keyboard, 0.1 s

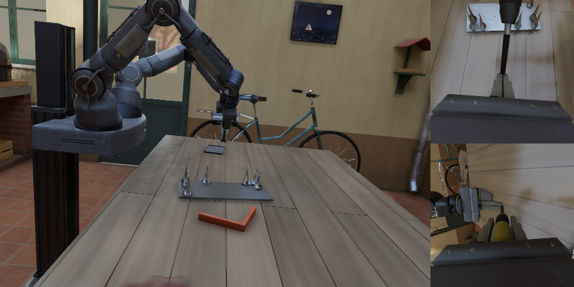R 63 202 1231, 2 71 70, 14 69 -71, 35. L 63 292 1334, -1 80 -61, -100 0 2, 1. Base. Camera 415, 2 23 97, 100 -9 0

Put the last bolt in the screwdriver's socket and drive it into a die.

R> x34 L> z14
